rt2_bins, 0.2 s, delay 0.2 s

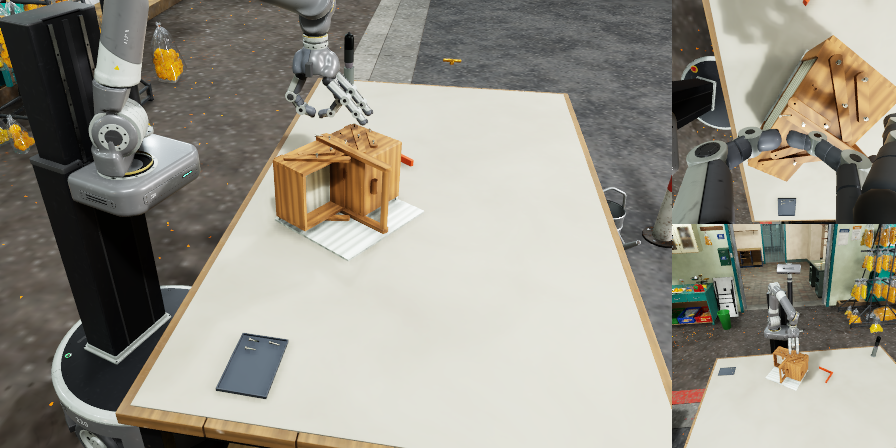R 446 288 248, 1 -1 -100, 97 24 1, 5, tips 0 -15 158, 30 124 157, 0 13 160, -30 124 157. Base. Camera 1168 -934 855, -40 73 -55, 88 48 0

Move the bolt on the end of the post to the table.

0 128 129 126 123 123 177 246 128 128 128 128 128 128 128 128 128 128 128 128 128 128 128
